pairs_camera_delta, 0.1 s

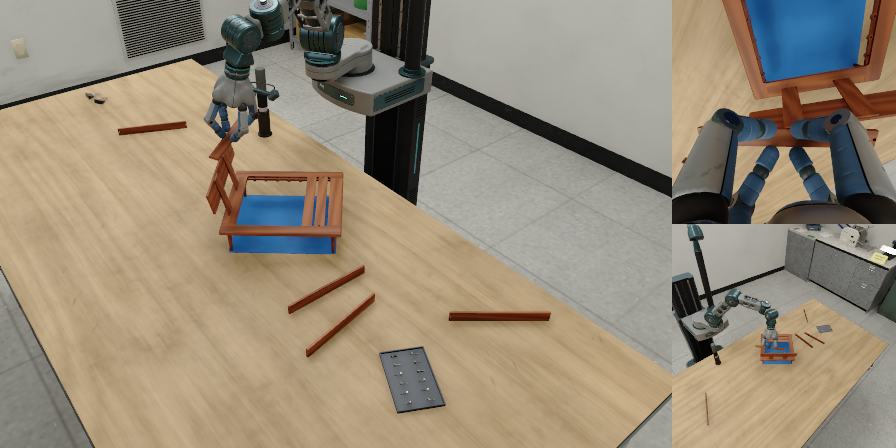R -269 -235 1545, -20 76 62, -82 22 -53, 28, tips 0 -25 154, 24 0 154, 0 22 153, -22 0 154. Base. Camera 1746, 0 -79 -61

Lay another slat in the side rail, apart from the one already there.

position x=+32 y=+38 z=-10 rotation rx=+0.5 ry=-4.5 rz=-1.5 grip=-14 thumb thumb_x=+0 thumb_y=+1 thumb_z=+0 index index_x=-4 index_y=+0 index_z=-2 middle middle_x=+0 middle_y=-3 middle_z=-1 ring ring_x=+3 ring_y=+0 ring_z=-1 | base forward=+0 left=+0 turn_left=+0.0
